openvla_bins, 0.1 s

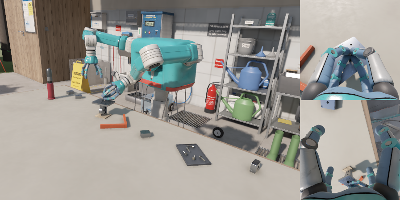R -376 -161 1366, -5 95 31, 96 14 -26, 120, tips 0 -67 123, 67 0 124, 0 67 123, -67 0 123. L -252 -19 1171, -76 56 -32, -63 -75 19, 6, tips 0 9 123, 9 0 123, 0 -10 122, -10 0 123. Base. Camera 470, 6 -95 -31

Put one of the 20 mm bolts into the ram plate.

128 128 128 128 128 128 243 128 128 128 128 128 128 128 128 128 128 128 128 128 128 128 128 128 128 0 128 128 128 128 128 128 128 128 128 128 128 128 128 128 128
